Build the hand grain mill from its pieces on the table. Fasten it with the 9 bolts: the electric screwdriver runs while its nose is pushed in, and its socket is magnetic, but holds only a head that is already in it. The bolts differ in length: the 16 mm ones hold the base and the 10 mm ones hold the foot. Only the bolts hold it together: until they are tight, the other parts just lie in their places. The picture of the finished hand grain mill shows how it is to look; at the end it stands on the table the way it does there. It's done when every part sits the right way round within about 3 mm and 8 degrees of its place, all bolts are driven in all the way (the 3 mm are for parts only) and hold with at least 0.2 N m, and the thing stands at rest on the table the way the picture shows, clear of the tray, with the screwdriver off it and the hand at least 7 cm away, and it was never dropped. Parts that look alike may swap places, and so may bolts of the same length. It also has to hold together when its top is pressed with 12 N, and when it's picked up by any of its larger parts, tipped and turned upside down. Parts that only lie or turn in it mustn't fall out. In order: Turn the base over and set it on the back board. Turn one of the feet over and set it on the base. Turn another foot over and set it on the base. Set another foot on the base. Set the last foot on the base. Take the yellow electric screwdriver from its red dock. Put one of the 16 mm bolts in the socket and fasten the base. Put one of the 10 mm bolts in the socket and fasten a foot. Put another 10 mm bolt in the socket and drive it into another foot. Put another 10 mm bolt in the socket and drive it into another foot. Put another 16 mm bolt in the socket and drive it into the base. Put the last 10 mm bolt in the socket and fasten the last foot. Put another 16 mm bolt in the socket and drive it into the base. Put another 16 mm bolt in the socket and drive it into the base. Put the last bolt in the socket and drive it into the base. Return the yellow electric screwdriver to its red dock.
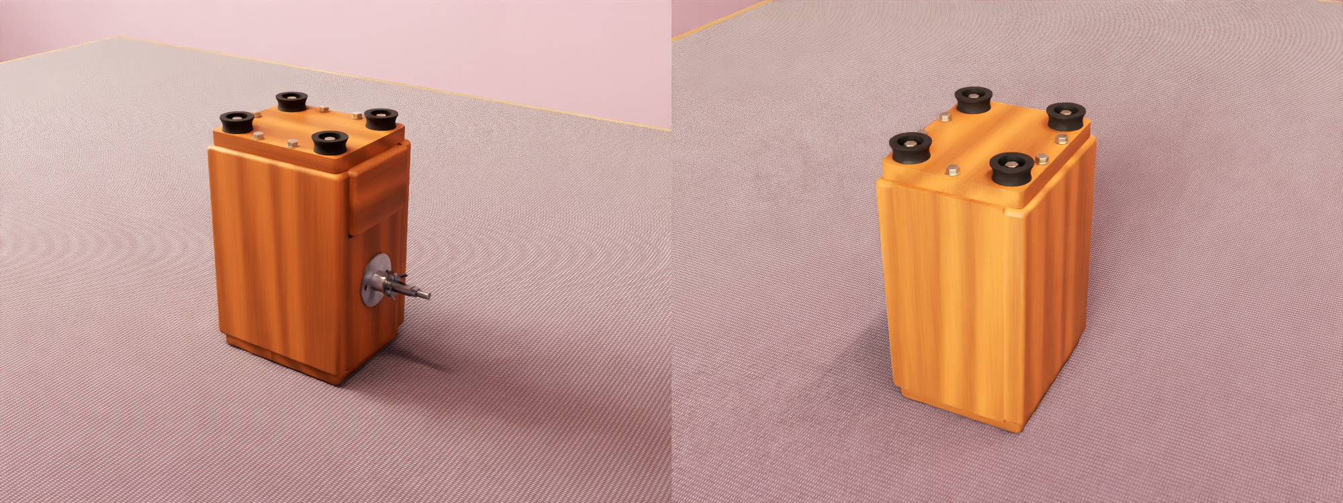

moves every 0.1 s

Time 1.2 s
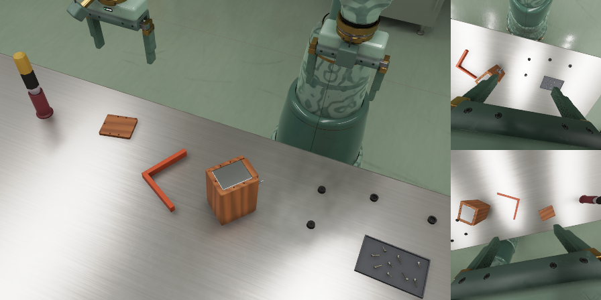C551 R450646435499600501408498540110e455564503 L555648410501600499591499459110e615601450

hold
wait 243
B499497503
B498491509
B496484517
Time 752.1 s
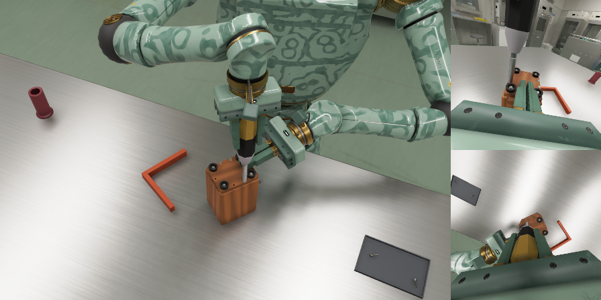C551 R511664388502599487403499476034e450634431 L509694398413522457456501590003e629685425

hold
hold
hold
hold
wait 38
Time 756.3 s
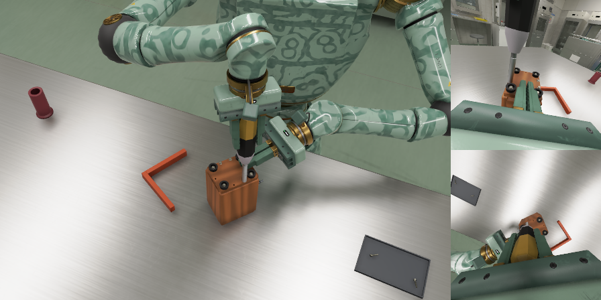C551 R511664389502599487403499476034e450634431 L509694398413522457456501590003e629685425

hold
hold
hold
hold
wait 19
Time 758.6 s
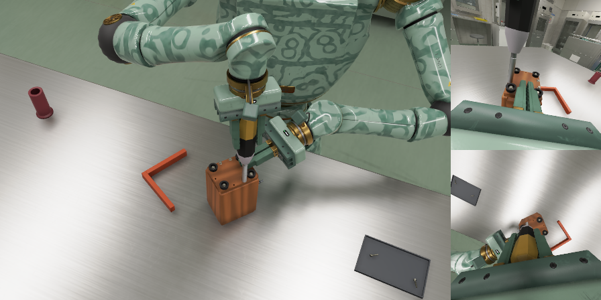C551 R511664389502599487403499476034e450634431 L509694398413522457456501590003e629685425

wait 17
R500502499
R500500499
R499496499
R499491499 L501514500
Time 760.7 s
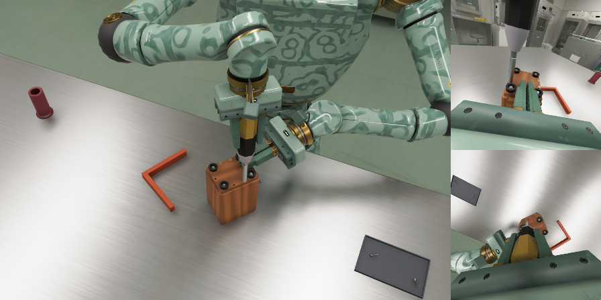C551 R511664388502599487403499476034e450634431 L509694398413522457456501590003e629685425

R499485499e503491499 L501512500
R500479500 L501509500
R500480499 L502505500
R500484499 L505500502
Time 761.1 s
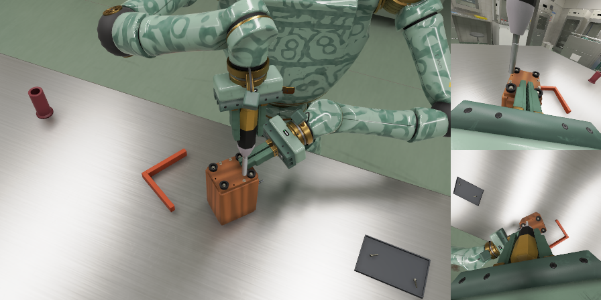C551 R511657388502599488403499476034e451629431 L509694398413524457456501590003e629684424

R500490500 L510495504
L516489509e515494503
L523486512
L531488515501500498500
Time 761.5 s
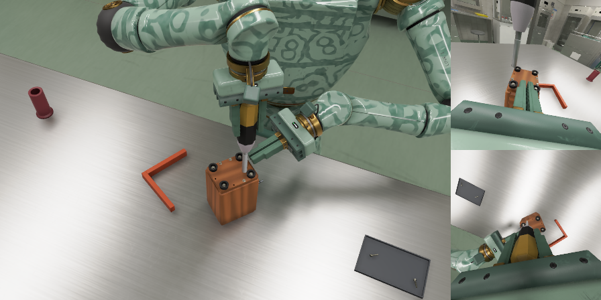C551 R511654388502599488403499476034e452627431 L516690401414526457456501590003e635682425

L536490513502500496500
L538493510503500493500
L539497503505500490500
L538503494506501486500
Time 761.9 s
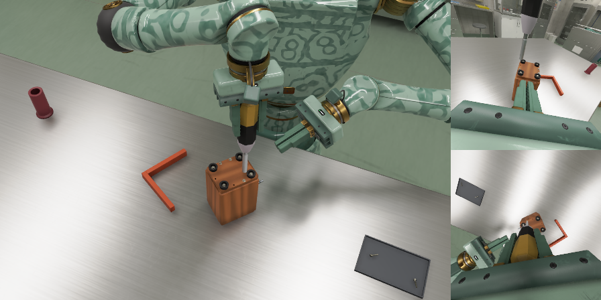C551 R511655388502599488403499476034e452627431 L531687404417536458456501590003e649670427

L538508486507501484500
L537512481508500483500
L536514478509500483500
L535516475509500482500
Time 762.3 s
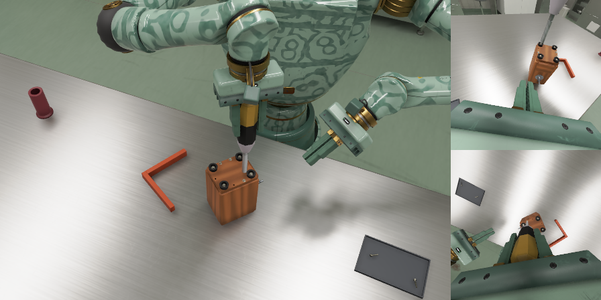C551 R511655388502599488403499476034e452627431 L547692397428559464457502590003e658653427

L534517474508501482513
L533518475508501483500
L532519475509500483500
L531520475509500482500
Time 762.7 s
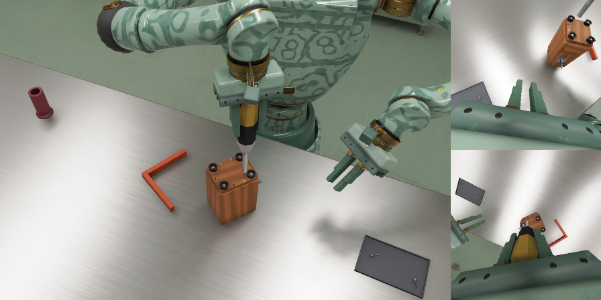C551 R511655388502599488403499476034e452627431 L561700386444578472458502591016e658644426

L530520476509501482500
L530521476508501483500
L529522477508500483500
L529523477508500482500
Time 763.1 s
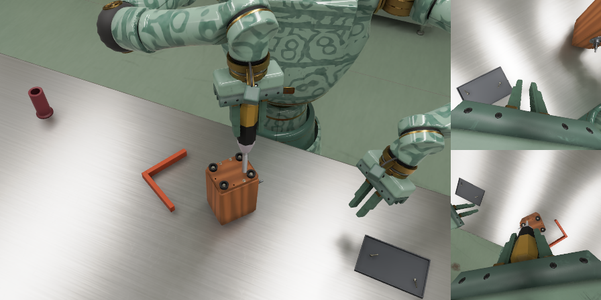C551 R511655388502599488403499476034e452627431 L573708375465592483459502591016e653641421

L527525478508500482500
L525527480508500483500
L521528483508500484500
L517527486507501486500
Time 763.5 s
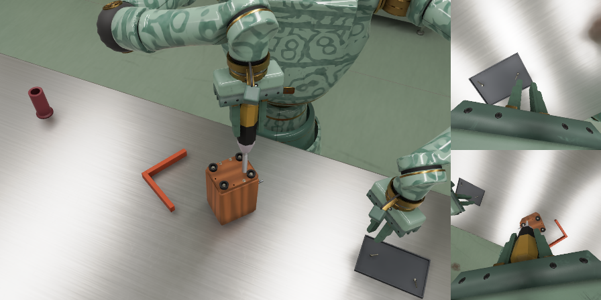C551 R511655388502599488403499476034e452627431 L583719367489599495460500592016e642643414

L512521491505501489500
L508515495503500492500
L504509498501500495500
hold
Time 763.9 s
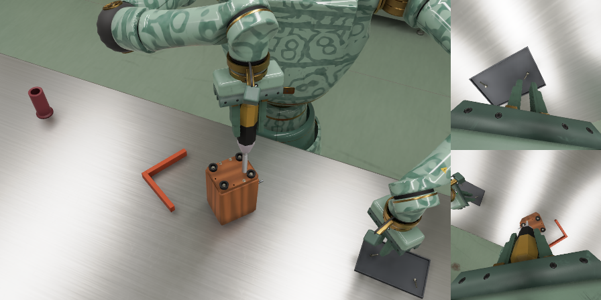C551 R511655388502599488403499476034e452627431 L587726364501600501461500592016e635645411

hold
hold
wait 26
L500500500
L499501500500499500500
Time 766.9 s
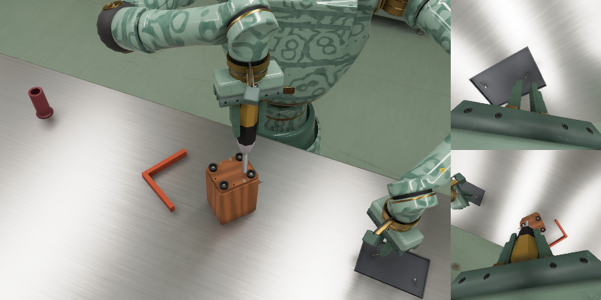C551 R511655388502599488403499476034e452627431 L587727363501600500461500592016e635645411

L497502499
L497504498500499500500
L497506498500499500500
L498507500500498500500
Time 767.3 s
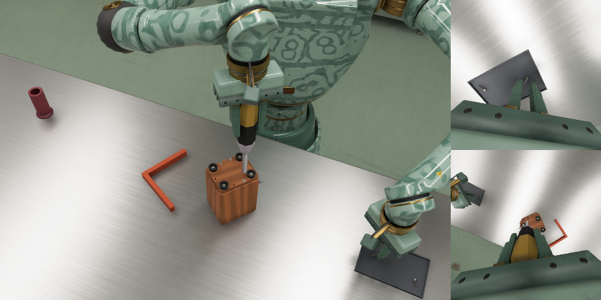C551 R511655388502599488403499476034e452627431 L586728363501600501460500592016e633647410

L499507500
L500506500
L500505501
L500503501
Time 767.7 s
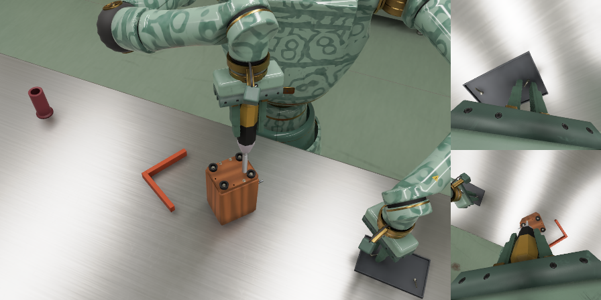C551 R511655388502599488403499476034e452627431 L585731362501600501459500591016e632649410

L500502501
hold
hold
L500501501500500500494
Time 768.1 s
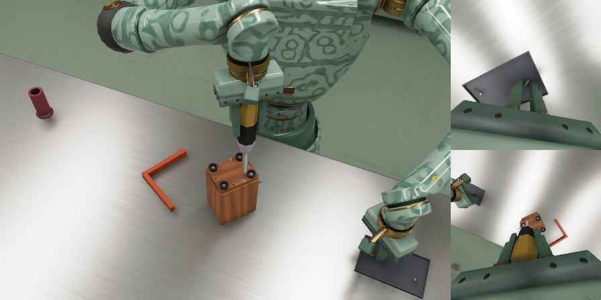C551 R511655388502599488403499476034e452627431 L585732363501600501459500591016e632649410

hold
hold
L501501500500500500497
hold
